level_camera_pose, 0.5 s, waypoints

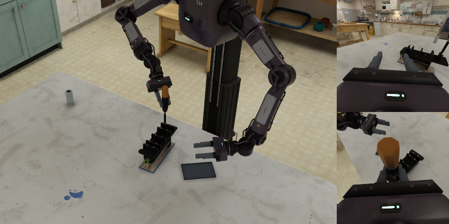R -2 1095 1493, 31 64 -70, -92 0 -40, 28. L 138 1165 1247, -100 8 -6, -5 5 100, 60. Base. Camera 1332, 1 61 79, 100 -1 0
R500774623531564430408500460028 L535791562400508494495505600060 B500500500

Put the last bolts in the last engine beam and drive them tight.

R499775624531565430408500460000
